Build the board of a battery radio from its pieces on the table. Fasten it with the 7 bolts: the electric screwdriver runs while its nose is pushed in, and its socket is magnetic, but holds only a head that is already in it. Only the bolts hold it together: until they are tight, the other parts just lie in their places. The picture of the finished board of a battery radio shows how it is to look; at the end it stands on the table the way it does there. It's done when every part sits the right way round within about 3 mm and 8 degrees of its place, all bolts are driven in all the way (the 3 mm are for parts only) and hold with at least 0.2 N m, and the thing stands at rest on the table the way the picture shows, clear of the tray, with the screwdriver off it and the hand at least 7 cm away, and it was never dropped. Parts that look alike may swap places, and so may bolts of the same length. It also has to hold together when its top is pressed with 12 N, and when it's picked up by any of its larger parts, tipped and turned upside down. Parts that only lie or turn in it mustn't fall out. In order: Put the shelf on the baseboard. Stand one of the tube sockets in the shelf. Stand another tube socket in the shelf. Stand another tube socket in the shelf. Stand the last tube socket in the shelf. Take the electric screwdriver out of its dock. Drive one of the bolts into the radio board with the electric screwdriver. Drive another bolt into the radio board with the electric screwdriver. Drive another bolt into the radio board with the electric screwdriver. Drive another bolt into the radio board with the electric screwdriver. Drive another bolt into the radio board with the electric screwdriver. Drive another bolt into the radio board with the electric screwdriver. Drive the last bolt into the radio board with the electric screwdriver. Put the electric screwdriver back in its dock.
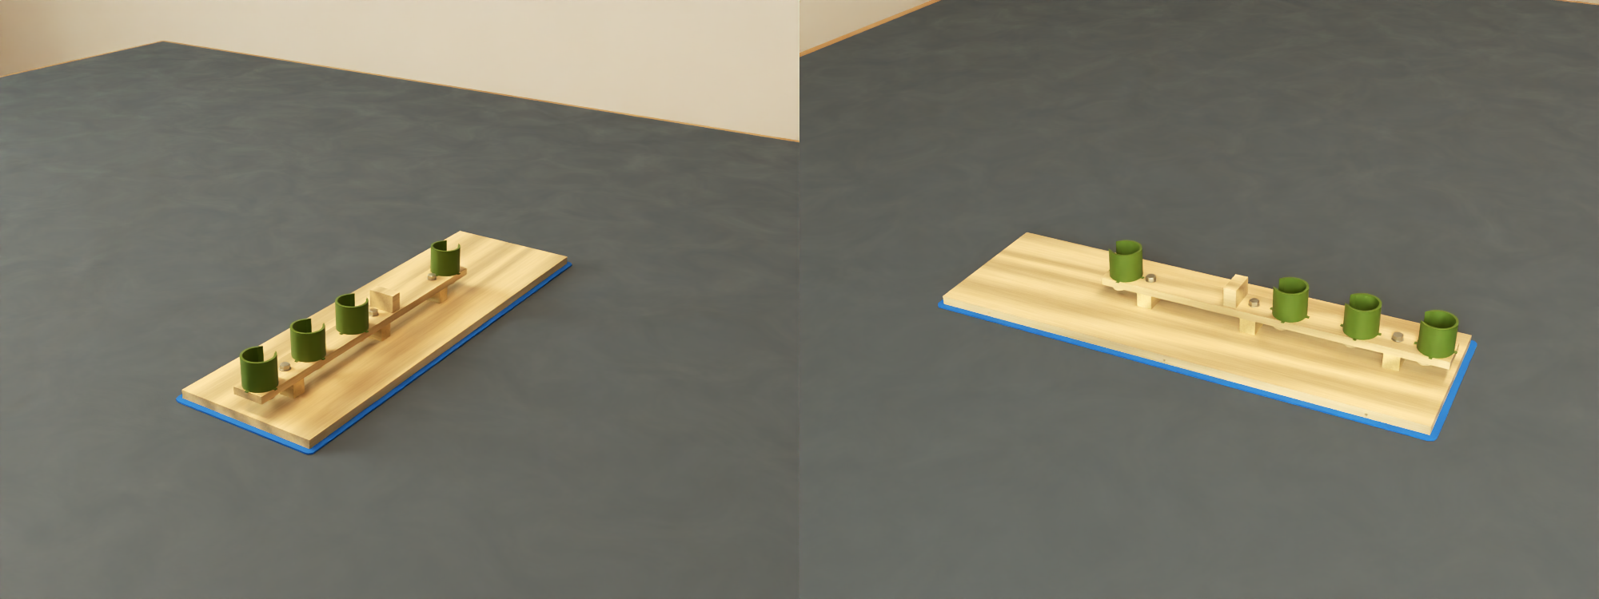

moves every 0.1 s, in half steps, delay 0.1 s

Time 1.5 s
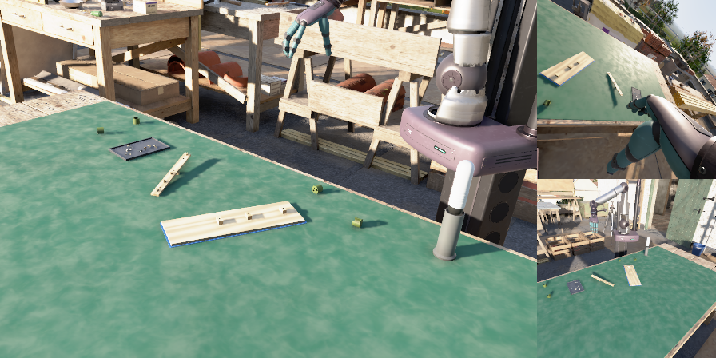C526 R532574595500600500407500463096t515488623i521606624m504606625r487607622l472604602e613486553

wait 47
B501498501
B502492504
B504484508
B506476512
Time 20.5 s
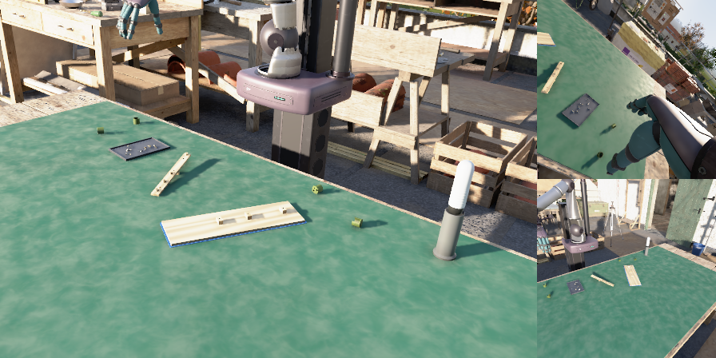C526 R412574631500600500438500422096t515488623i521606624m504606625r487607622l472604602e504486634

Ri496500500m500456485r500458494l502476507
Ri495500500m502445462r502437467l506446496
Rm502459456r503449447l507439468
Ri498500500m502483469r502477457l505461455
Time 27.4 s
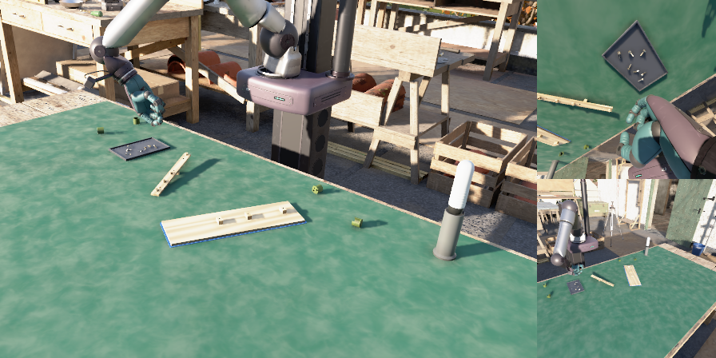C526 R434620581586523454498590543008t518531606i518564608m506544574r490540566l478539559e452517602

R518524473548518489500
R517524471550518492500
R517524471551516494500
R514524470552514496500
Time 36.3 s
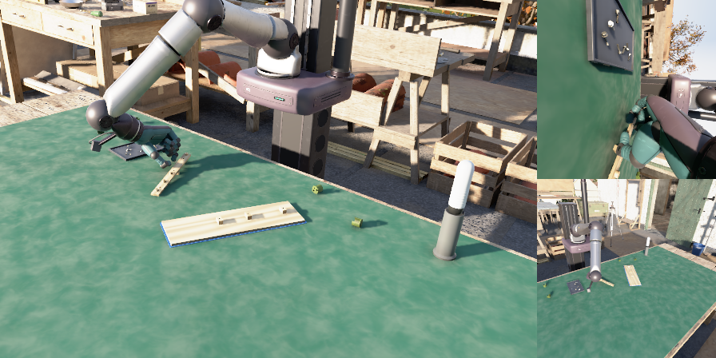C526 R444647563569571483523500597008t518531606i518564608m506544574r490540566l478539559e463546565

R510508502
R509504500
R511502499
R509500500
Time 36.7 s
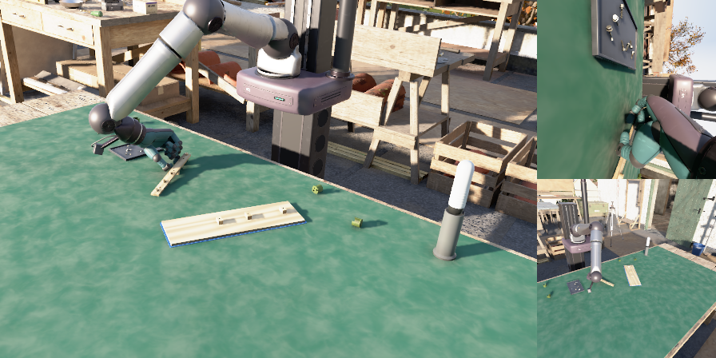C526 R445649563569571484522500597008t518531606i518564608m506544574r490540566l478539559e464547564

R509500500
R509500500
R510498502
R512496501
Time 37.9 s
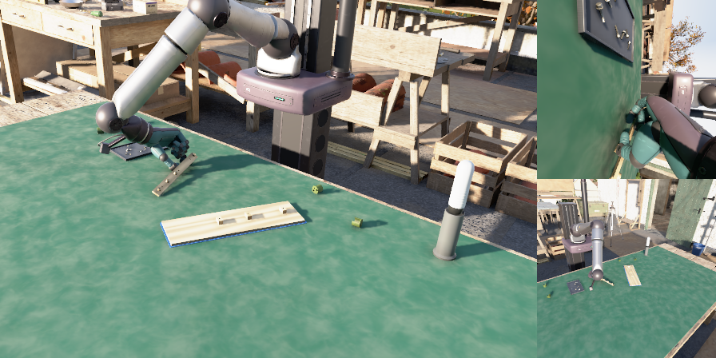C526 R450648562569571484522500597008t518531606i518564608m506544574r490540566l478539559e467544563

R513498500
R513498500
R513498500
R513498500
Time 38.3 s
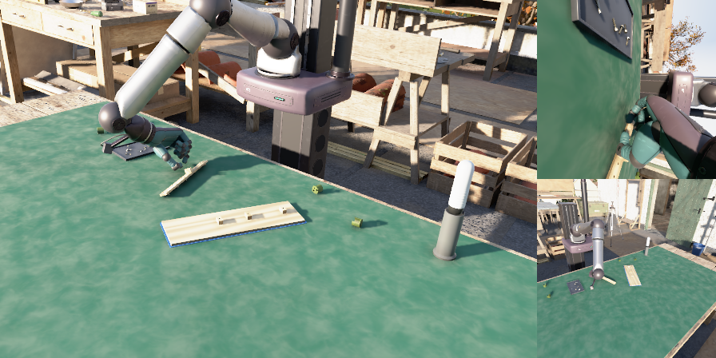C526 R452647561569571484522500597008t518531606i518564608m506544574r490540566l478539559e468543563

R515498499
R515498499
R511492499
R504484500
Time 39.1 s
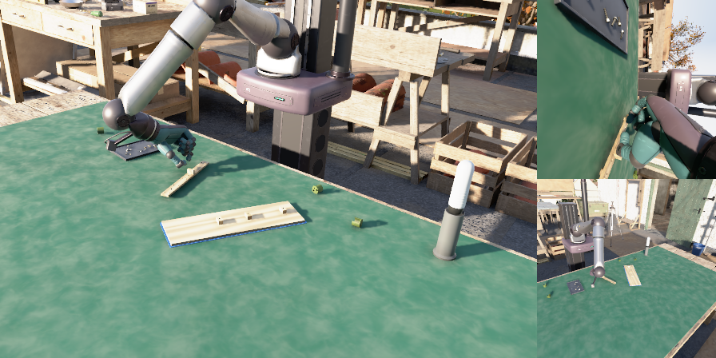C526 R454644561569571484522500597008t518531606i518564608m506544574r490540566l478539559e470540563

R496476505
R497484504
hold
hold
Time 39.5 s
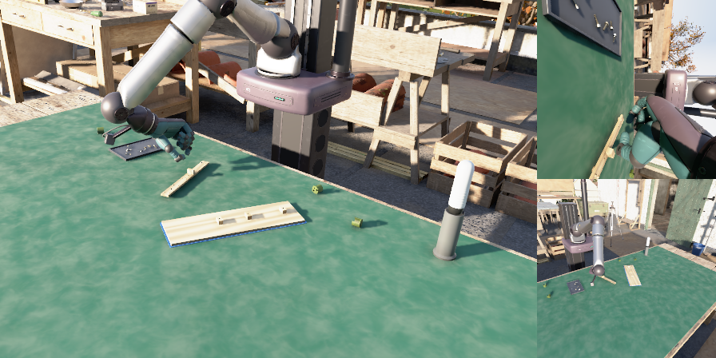C526 R453641561569571484522500597008t518531606i518564608m506544574r490540566l478539559e470538564

hold
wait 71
R503496496501502502500
R510492484503502505500
R518486470506506511500
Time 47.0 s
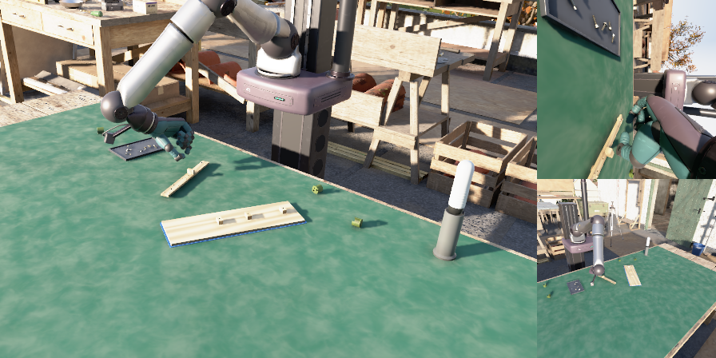C526 R453640561568571484523500597008t518531606i518564608m506544574r490540566l478539559e470537564

R525480458510508520500
R530480453514512527500
R529486456516512528500
R525496465515512524500
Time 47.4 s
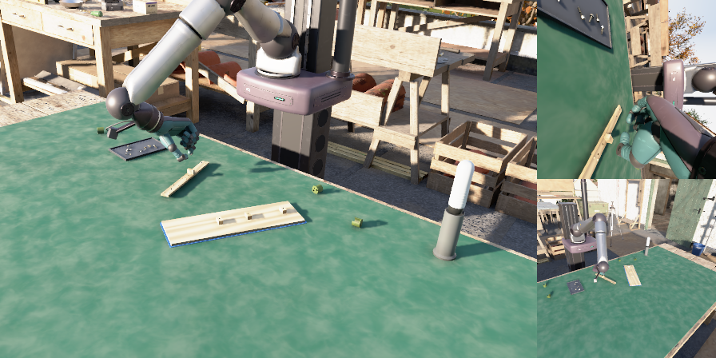C526 R457638554560579485527497596008t518531606i518564608m506544574r490540566l478539559e476535562

R516510478511508517500
R508518489
hold
hold
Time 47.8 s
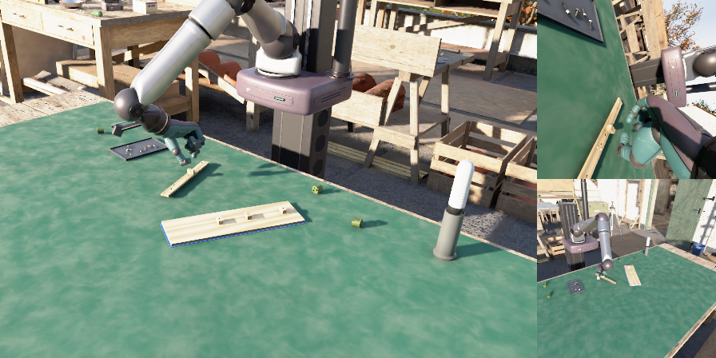C526 R459639551552584488532494595008t518531606i518564608m506544574r490540566l478539559e481535560

hold
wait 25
R499504503
R498516501
R498528501
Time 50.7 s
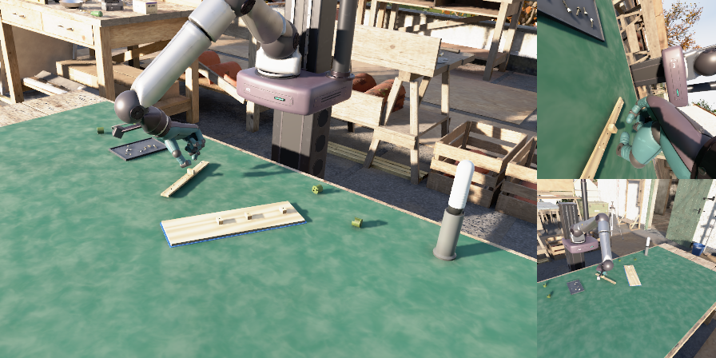C526 R459640551552585488532494595008t518531606i518564608m506544574r490540566l478539559e481535560

R498534501
R499532503
R498524501
R498516501
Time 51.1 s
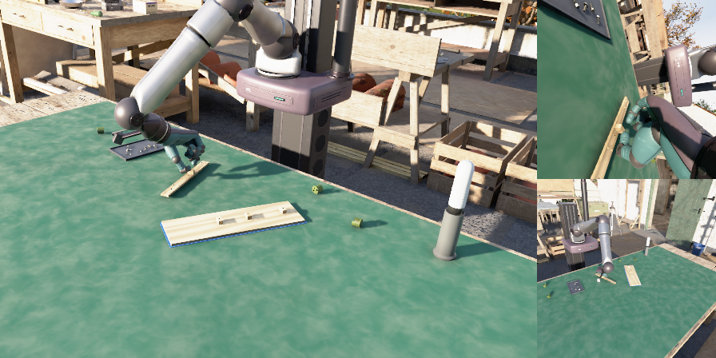C526 R459645550552585488532494595008t518531606i518564608m506544574r490540566l478539559e480539559

R499510503
R499506503
hold
hold
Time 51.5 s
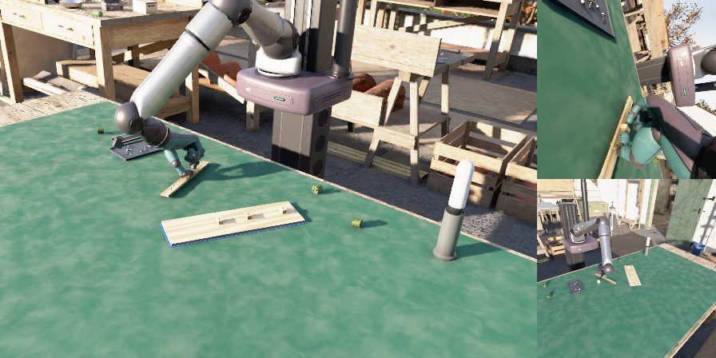C526 R458647550552585488532494595008t518531606i518564608m506544574r490540566l478539559e480540558

Rt500505500i500495500
hold
Ri501495500
Ri501495500
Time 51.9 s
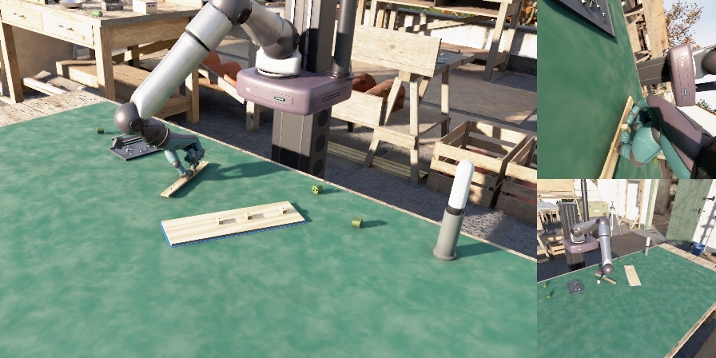C526 R458647550552585488532494595003t518534606i518560608m506544574r490540566l478539559e480541558

Ri501495500
Rt500501500i500495500
Rt500502500i500500499
Rt500500499i500498499r500500499
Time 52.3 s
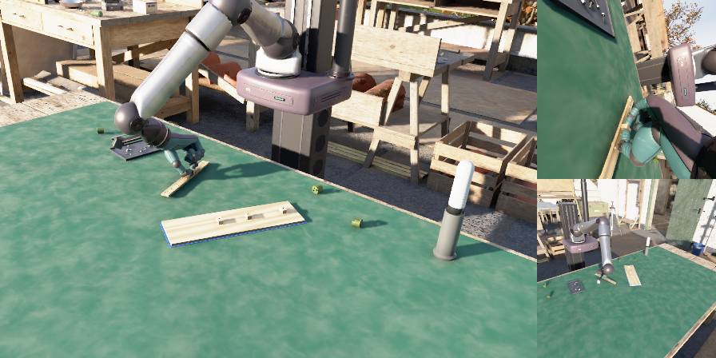C526 R458647550552585488532494595000t518536607i519555608m506544574r490540566l478540559e480541558

Rt500501499i500497499m500500497r500501498l501500498
Rr500500497
Rt500502499m500500497r500500497l500500497
Rm500500497r500500497
Rr500501498
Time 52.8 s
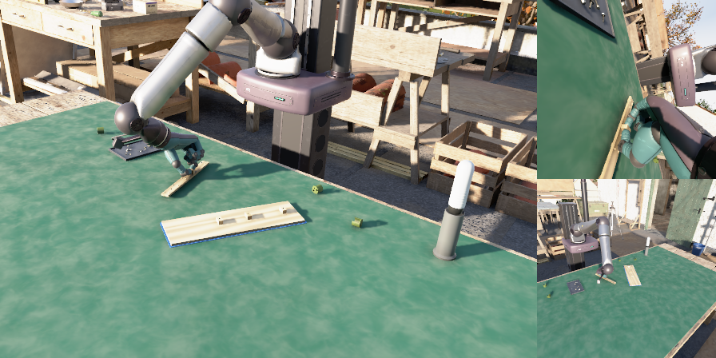C526 R458647550552585488532494595000t518535606i519554608m506544571r490540563l479540557e480541558

hold
Rr500501499l500501499
hold
hold
hold
hold
hold
hold
hold
hold
hold
hold
hold
hold
hold
hold
Ri500497498
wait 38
Ri501497498
hold
hold
hold
hold
hold
R501492502
R501476502
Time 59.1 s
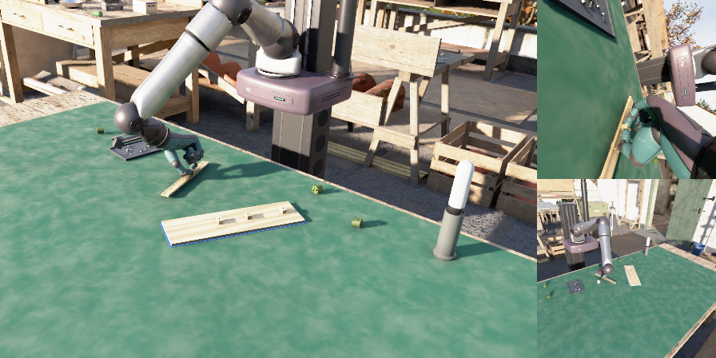C526 R458647550552585488532494595000t518535606i519554608m506544569r490541561l478541555e480541558

R504460498500494500500
R508452489500484500500t501502499
R514454479500472500500
R519460468500460500500
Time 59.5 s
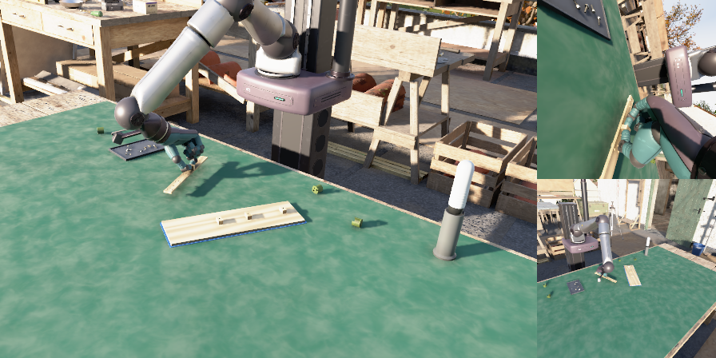C526 R459643550552585489530494595000t518535606i519554608m506544569r490541561l478541555e481538559

R525466460500454500500i500498499
R527472457500448500500
R529476456500448500500
R529480456500446500500
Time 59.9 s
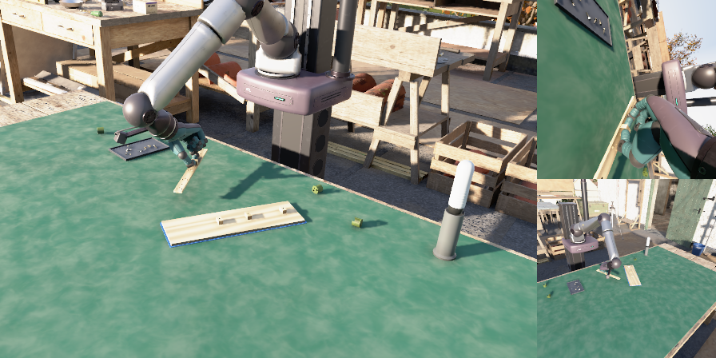C526 R462637545553585501508494600000t518535606i519554608m506544569r490541561l478541555e488536557

R529484456500446500500
R526486455500446500500
R527488457500446500500
R528488458500446500500
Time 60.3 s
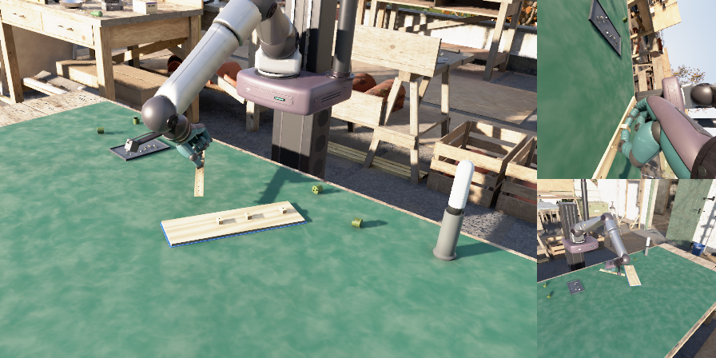C526 R466635538551585516479494598000t518535606i519554608m506544569r490541561l478541555e495537555

R531488459500446500500
R531488459498446501500
R531490459498446501500
R531492459498446501500
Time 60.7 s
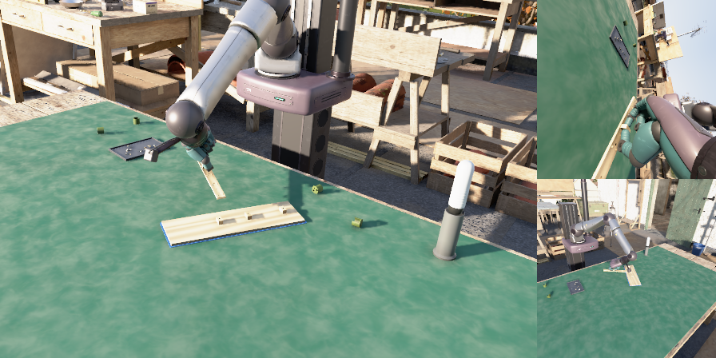C526 R470633532544584530452494588000t518535606i519554608m506544569r490541561l478541555e503538553

R531492459500446500500
R531492459500446500500
R531492459500446500500
R529494460500446500500
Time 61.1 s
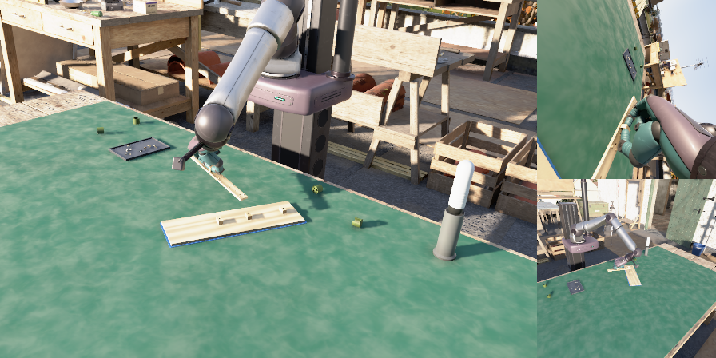C526 R475632526534585541429494570000t518535606i519554608m506544569r490541561l478541555e511538552

R530494462500446500500t499503499
R530494462500446500500
R532494461499446498500
R532496461498446501500
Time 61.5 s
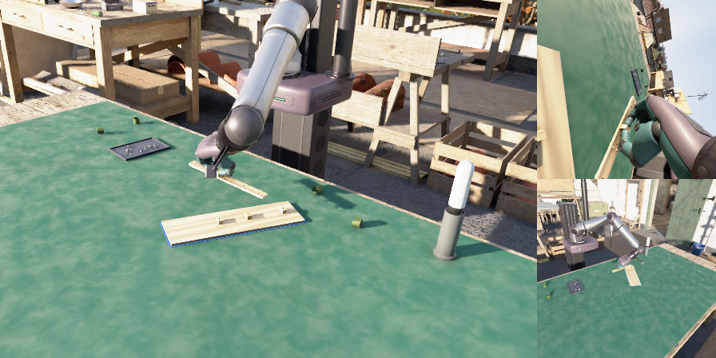C526 R479631520521584549412494547000t518535606i519554608m506544569r490541561l478541555e518538553

R532498461498448501500
R532500461498446501500
R531500459500446500500
R529500460500446500500t501502499
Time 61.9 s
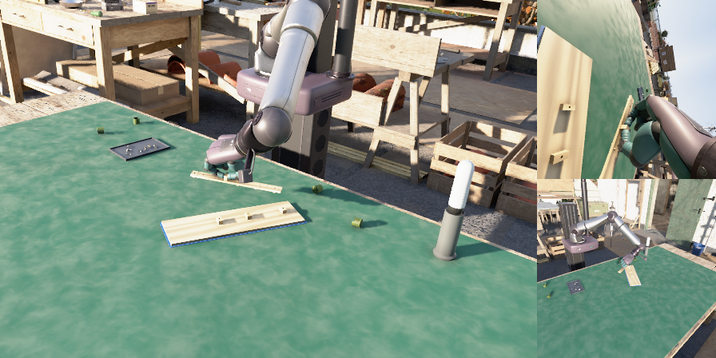C526 R483631513506585553402494521000t517535606i519554608m506544569r490541561l478541555e525537554

R529502460500446500500
R530506462499446498500
R532508461497446499500
R533510463498446501500t500503499
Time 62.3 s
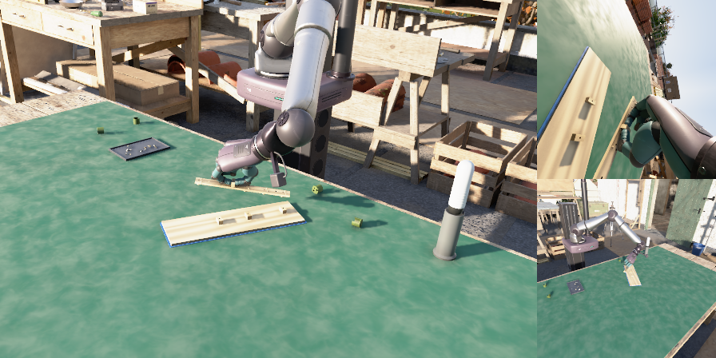C526 R487632507491584553400494492000t518535607i519554608m506544569r490541561l478541555e531536556

R532516466498450501500
R528522472500456500500
R523528479500466500500
R514532488500478500500
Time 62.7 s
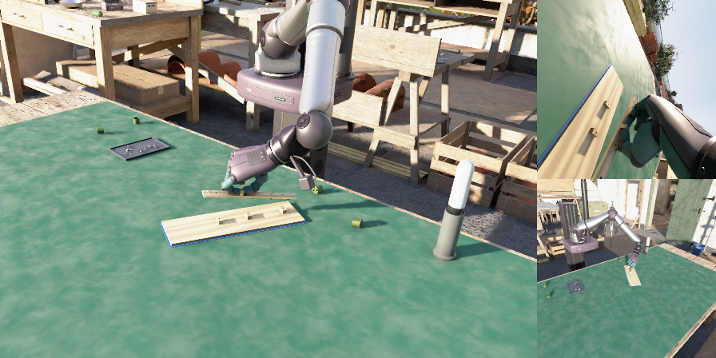C526 R491634501477585548406494466000t518535607i519554608m506544569r490541561l478541555e536535558

R506530495
R503520501
R501510502
R501502502497500499500
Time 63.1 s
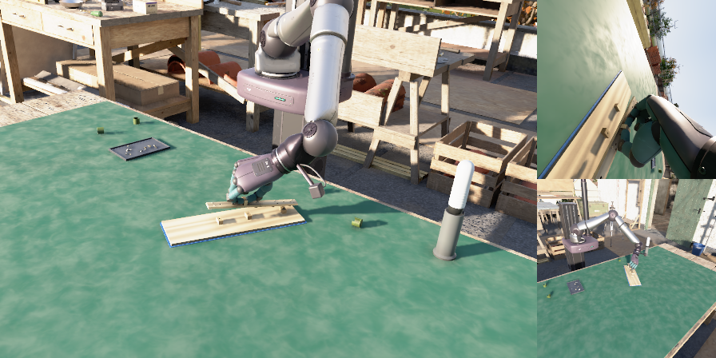C526 R492639499473584546410494457000t518535607i519554608m506544569r490541561l478541555e538538557

hold
hold
hold
R499498503500500500500
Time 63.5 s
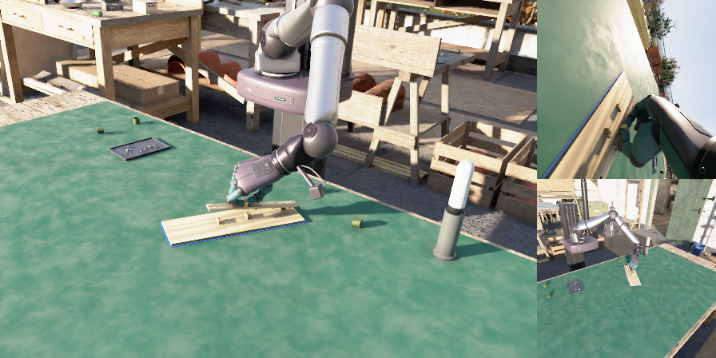C526 R493639499473585545410494457000t518535607i519554608m506544569r490541561l478541555e538538557

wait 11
Rt499503498
hold
R499500503500498500500
R497504504501492497500
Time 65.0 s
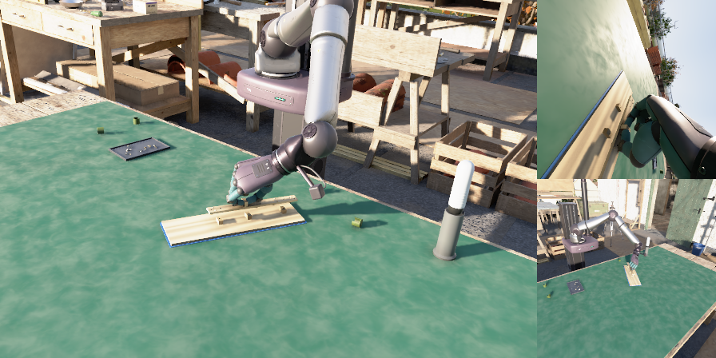C526 R493639499473585546410494457000t517535606i519554608m506544569r490541561l478541555e538538557

R496510502502486495500
R496514502503480492500
R496514500501482493500
R496514502t501503499
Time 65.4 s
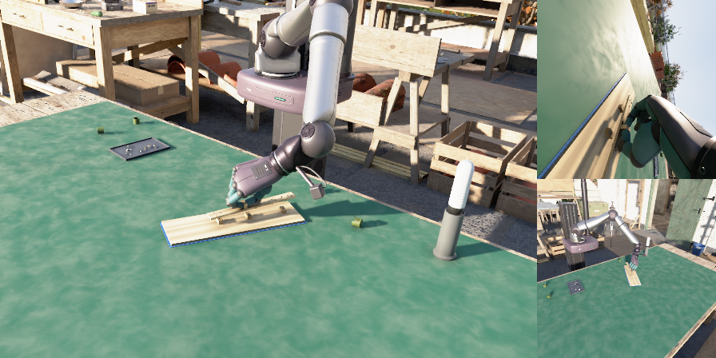C526 R492641499472585544413497450000t517535606i519554608m506544569r490541561l478541555e538537557

R496510502
hold
R499502503
hold
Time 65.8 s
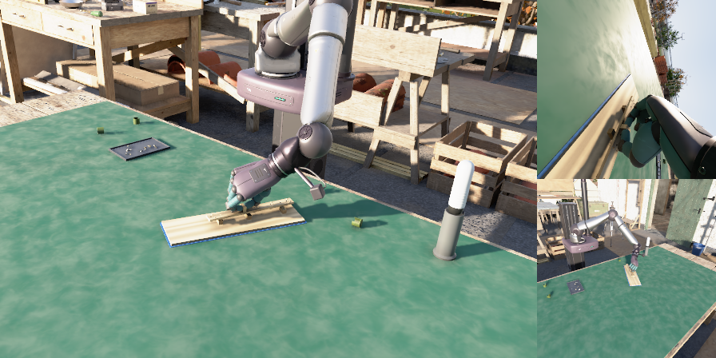C526 R492643498471586543415498447000t518535607i519554608m506544569r490541561l478541555e538537557

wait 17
R499498503499506498500
R501498502496514497500
R501498502496516497500
hold
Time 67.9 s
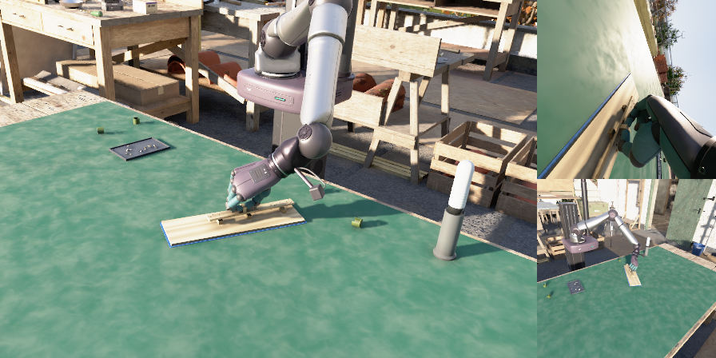C526 R492643499473586544414498449000t518535607i519554608m506544569r490541561l478541555e537537557

hold
hold
R499498503500502500500
hold
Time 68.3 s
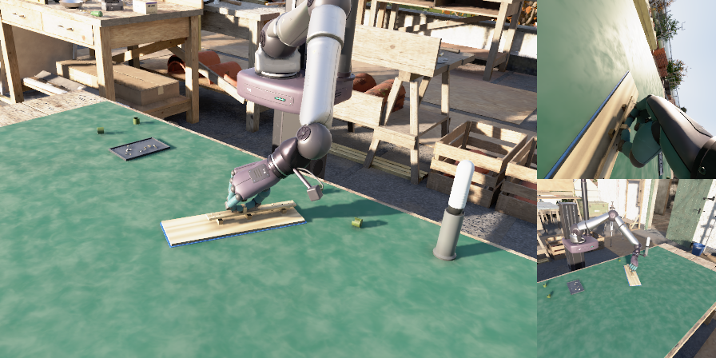C526 R492643498476586544411499454000t518535607i519554608m506544569r490541561l478541555e537538557

hold
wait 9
Rt500503498
hold
hold
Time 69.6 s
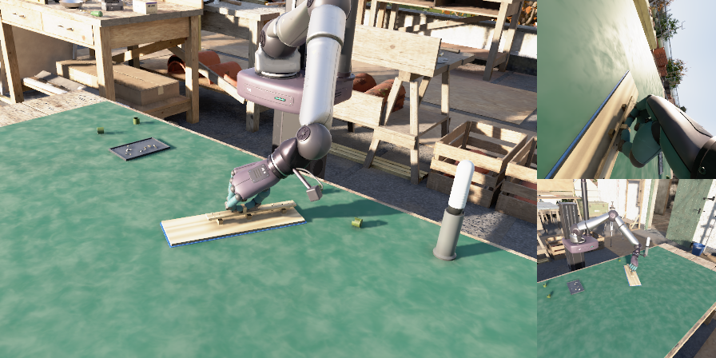C526 R492643499476586544411499454000t518535606i519554608m506544569r490541561l478541555e537538557

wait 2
R499500503
R500502504
R500506504
R502506504
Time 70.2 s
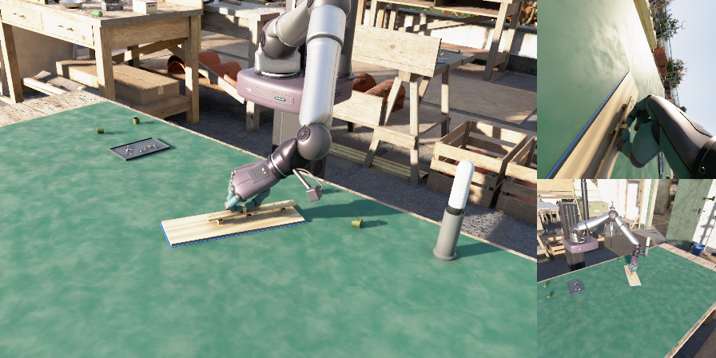C526 R492643499476586544411499454000t518535606i519554608m506544569r490541561l478541555e537538557

R501506502
R501504502
hold
R499502503
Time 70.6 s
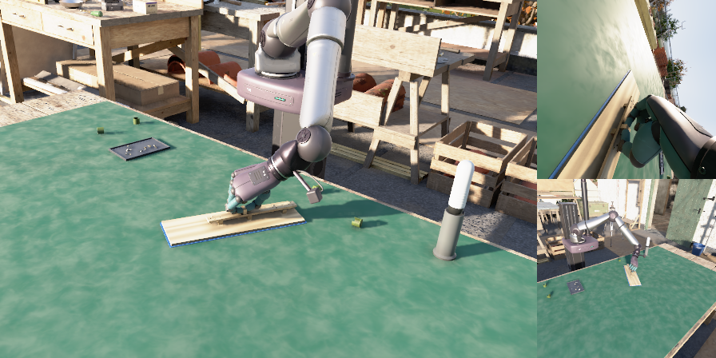C526 R492644499476586544411499454000t518535606i519554608m506544569r490541561l478541555e537539556

hold
hold
hold
Rt500502499
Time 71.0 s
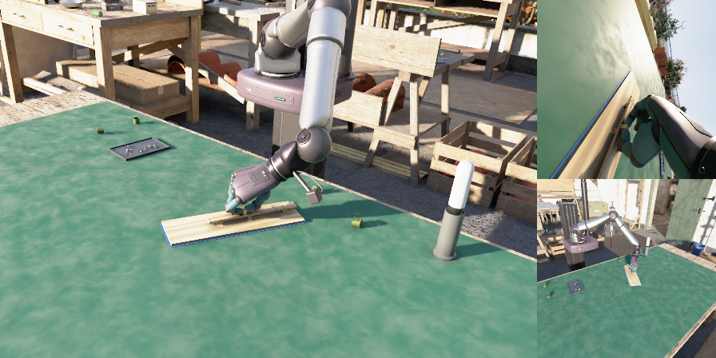C526 R492645499476586544411499454000t518536606i519554608m506544569r490541561l478541555e537539556

Ri500497499
hold
hold
Rt500503499
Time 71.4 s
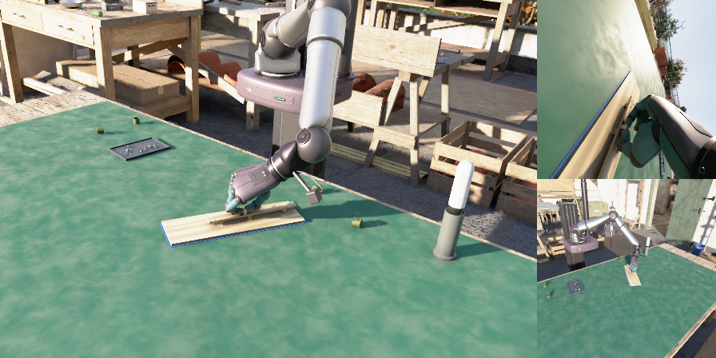C526 R492645499476586544411499454000t518536606i519553608m506544569r490541560l478541555e537539556

hold
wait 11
R499496503
R499494503
R499492503
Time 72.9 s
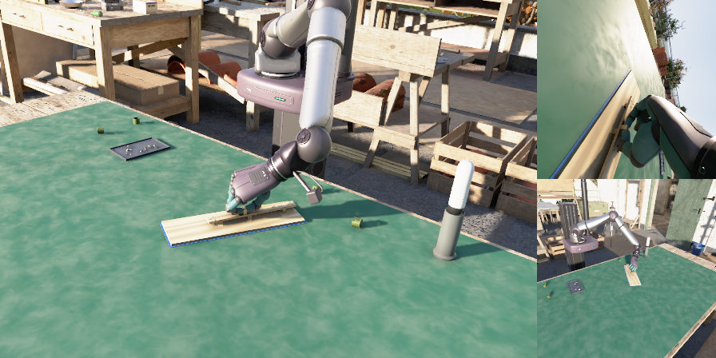C526 R492645499476586544411499454000t518535606i519553608m506544569r490541561l478541555e537539556

R499492503
R499490503497504499500
R499492503497508499500
R499494503497510499500
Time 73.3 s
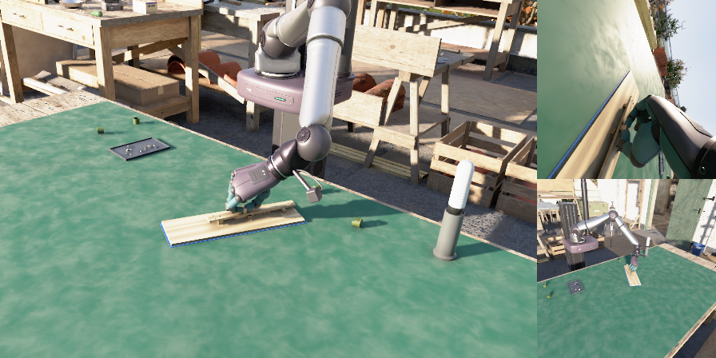C526 R492644499476586544411499455000t518536606i519553608m506544569r490541560l478541555e537538556

R498496501
hold
hold
hold
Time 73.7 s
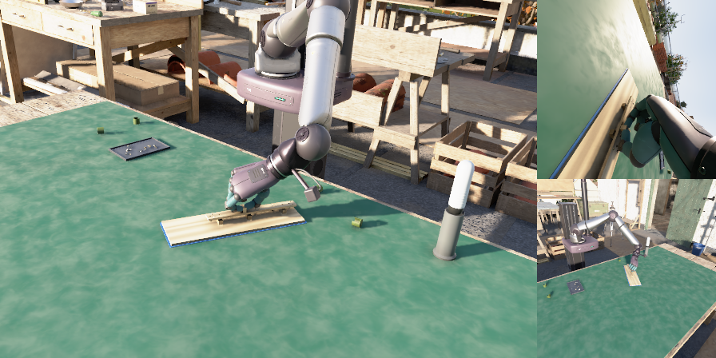C526 R492643499478587544409498458000t518536606i519553608m506544569r490541560l478541555e536538556

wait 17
R501500502
R501502502
R500504500
R500504500
R500504500
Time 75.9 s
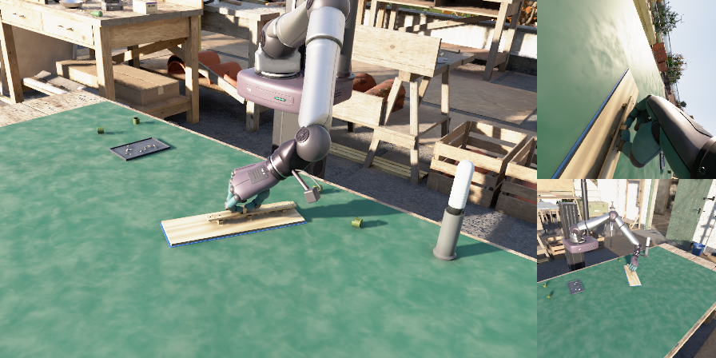C526 R492644498478587544409498458000t518536606i519553608m506544569r490541560l478541555e536539556

R501504502
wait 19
Rt500502500
Rt500501500i500499500
Rt500498500i500502500
Rt500494500i499509500m500500501r500500501l500500501
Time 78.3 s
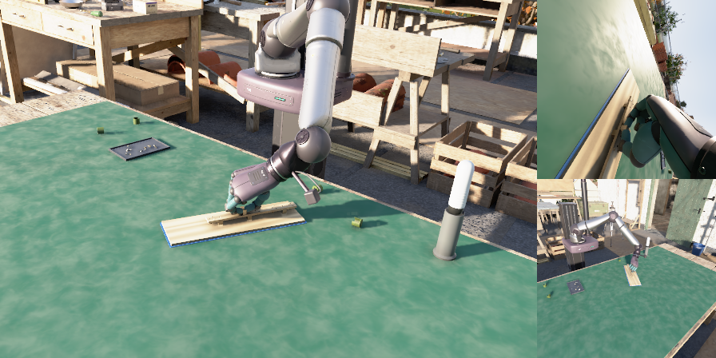C526 R492644498478587544409498458000t517535607i519553608m506544569r490541561l478541555e536540556

Rt500493500i499511499m500500503r500499503l501499503
Rt500496500i499508499m500500504r500499504l501499503
Rm500500504r500499504l501499503
hold
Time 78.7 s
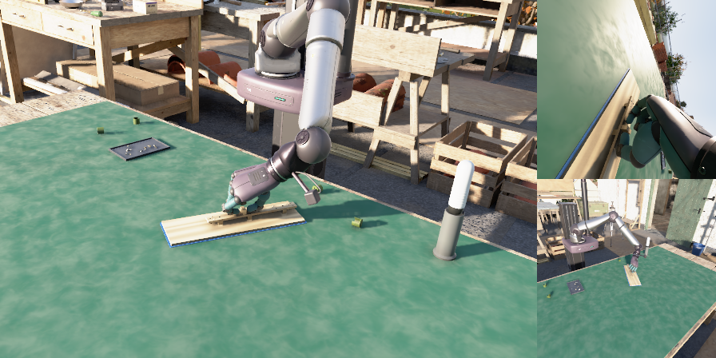C526 R492645498478587544409498458009t517529606i518564608m506544571r490540563l479540557e536540556

Rt500501500
Ri500499500l500500501
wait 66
R499492503
R500480504
R500462504
